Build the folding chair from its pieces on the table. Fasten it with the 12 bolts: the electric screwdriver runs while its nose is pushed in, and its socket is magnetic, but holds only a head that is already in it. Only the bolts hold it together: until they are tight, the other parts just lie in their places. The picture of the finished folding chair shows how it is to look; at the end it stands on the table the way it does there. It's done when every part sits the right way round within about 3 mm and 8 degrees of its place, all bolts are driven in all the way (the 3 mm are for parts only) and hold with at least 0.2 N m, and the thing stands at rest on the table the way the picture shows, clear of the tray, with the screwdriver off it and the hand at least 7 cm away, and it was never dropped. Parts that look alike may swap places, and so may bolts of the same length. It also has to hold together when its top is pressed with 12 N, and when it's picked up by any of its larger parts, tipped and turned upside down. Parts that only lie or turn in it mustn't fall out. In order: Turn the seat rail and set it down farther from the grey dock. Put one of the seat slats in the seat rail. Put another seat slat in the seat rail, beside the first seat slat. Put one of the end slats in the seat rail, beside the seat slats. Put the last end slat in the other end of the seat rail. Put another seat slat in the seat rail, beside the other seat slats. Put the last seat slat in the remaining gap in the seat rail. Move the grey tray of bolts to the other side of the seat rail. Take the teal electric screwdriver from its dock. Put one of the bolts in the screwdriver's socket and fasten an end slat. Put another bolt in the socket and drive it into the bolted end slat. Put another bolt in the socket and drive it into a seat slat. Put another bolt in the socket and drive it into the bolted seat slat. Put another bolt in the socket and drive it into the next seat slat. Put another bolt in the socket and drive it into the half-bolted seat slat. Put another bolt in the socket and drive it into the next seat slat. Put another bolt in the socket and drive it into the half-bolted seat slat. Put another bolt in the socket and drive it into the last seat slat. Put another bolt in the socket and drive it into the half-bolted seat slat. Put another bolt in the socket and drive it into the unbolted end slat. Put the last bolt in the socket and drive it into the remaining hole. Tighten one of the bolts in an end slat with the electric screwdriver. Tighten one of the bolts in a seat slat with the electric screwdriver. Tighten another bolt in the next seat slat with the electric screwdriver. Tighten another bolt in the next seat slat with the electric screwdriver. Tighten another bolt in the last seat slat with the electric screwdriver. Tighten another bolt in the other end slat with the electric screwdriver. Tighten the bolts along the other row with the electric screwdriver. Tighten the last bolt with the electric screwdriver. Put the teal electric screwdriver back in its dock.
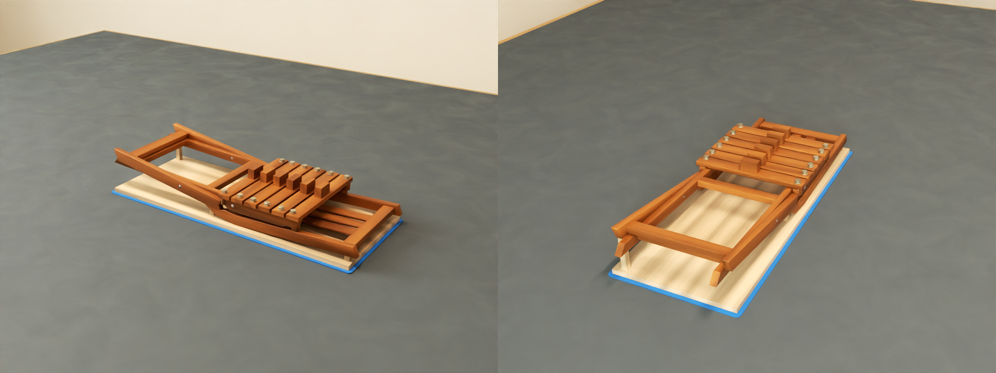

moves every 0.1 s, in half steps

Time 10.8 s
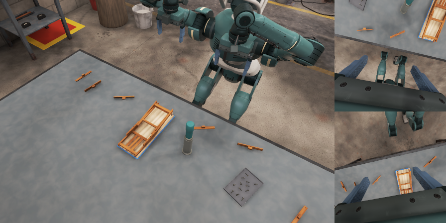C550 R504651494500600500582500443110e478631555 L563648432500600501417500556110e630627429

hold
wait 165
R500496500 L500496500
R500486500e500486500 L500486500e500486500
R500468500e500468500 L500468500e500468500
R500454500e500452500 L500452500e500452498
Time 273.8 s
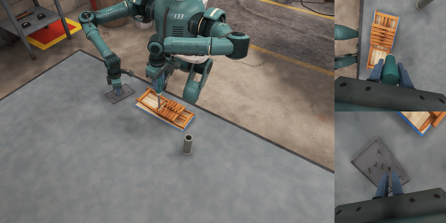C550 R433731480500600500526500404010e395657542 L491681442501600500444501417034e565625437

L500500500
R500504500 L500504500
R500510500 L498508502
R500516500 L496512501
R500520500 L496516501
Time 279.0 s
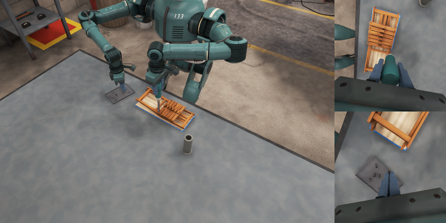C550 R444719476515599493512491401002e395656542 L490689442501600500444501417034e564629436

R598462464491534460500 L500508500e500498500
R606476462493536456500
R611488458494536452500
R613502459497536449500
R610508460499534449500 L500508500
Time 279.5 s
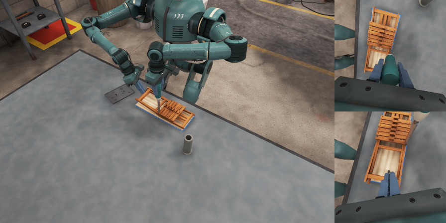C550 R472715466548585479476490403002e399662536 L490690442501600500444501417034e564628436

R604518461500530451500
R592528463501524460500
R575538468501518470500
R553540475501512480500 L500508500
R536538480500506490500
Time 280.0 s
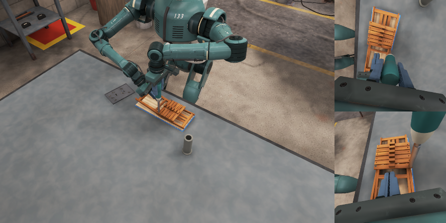C550 R492723457566569470458501409002e407677531 L490690442501600500444500417034e564628436

R520530487
R509522493 L500508500
R503516496500500500500
R500510498
L500504500
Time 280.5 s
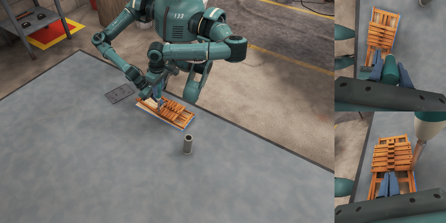C550 R494726456567568469458500409002e410680530 L490690442501600500444500417034e564628436

L500502500
L500500500
L500500500
L500500498
hold
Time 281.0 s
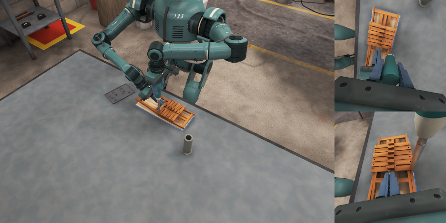C550 R494726456567568470458500409002e410680530 L490690442501600500444501417034e564628436

hold
hold
hold
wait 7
L500504500
L500508500
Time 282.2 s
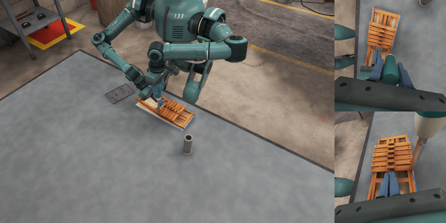C550 R494726456567568470458500409002e410680530 L490690442501600500444500417034e564628436

L500512500
hold
hold
L500508500
hold
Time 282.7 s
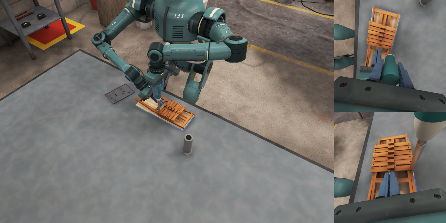C550 R494726456567568469458500409002e410680530 L490690442501600500444500417034e564628435

hold
L500508500
hold
hold
hold
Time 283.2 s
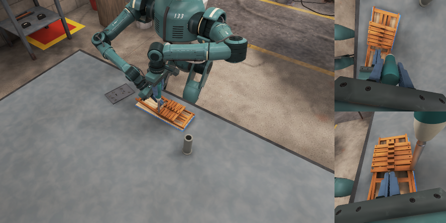C550 R494726456567568469458500409002e410680530 L490690442501600500444500417034e564628435

L500504500
L500500500
L500498500
hold
hold
hold
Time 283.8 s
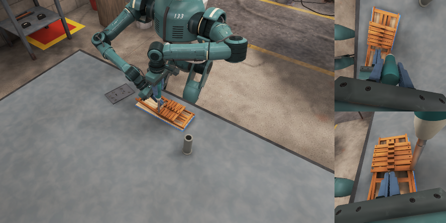C550 R494726456567568470458501409002e410680530 L490690442501600500444500417034e564628436

hold
hold
hold
hold
hold
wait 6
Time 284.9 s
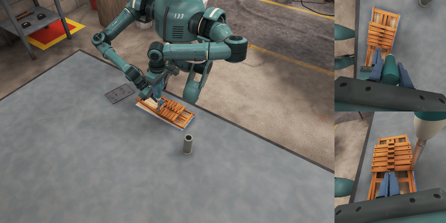C550 R494726456567568470458501409002e410680530 L490690442501600500444500417034e564628436

hold
hold
hold
hold
hold
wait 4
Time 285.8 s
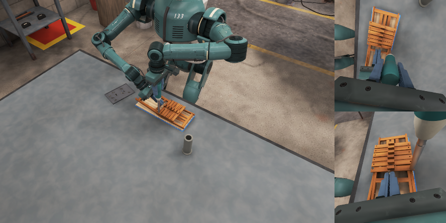C550 R494726456567568470458501409002e410680530 L490690442501600500444500417034e564628436

hold
hold
hold
hold
hold
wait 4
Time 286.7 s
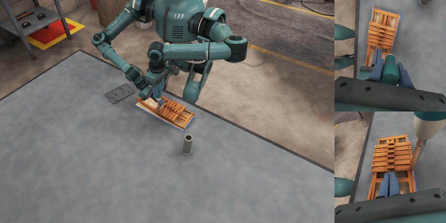C550 R494726456567568470458500409002e410680530 L490690442501600500444500417034e564628436

hold
hold
hold
hold
hold
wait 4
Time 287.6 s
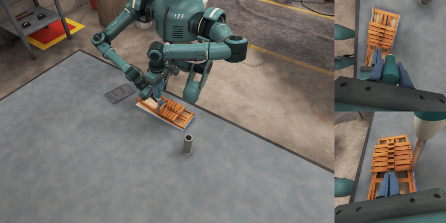C550 R494726456567568470458500409002e410680530 L490690442501600500444500417034e564628436

hold
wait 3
L500500500
L500498500
L500492500
L500486500
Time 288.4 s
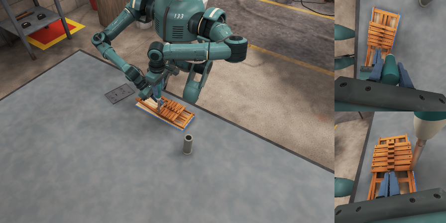C550 R494726456567568470458501409002e410680530 L490690442501600500444500417034e564628436

L500478500
L498476498
L498476498
L498474498
R498502502 L496472497
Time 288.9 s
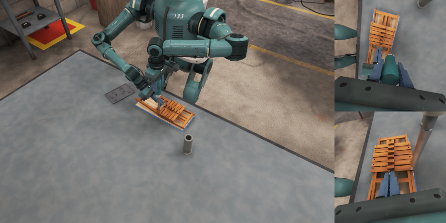C550 R494726456567568470458501409002e410680530 L490684442501600500444501417034e564626436

R496496501 L495470495
R488484498500500500500 L495470495
R483470493499500496500 L495468493
R471462483494500487500 L487462483
R460460473490500478500 L478458474
